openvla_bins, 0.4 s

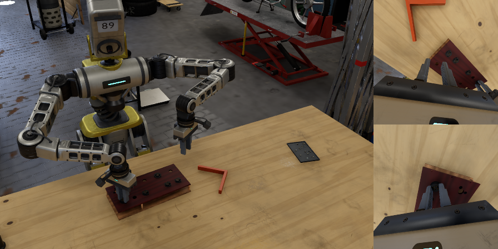R -241 277 1345, 0 84 55, -86 -28 43, 17. L -3 98 1422, 0 84 55, -51 47 -72, 29. Base. Camera 1794, 0 -84 -55

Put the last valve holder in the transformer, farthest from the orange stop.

128 130 130 128 128 128 26 128 128 128 128 128 128 67 128 128 128
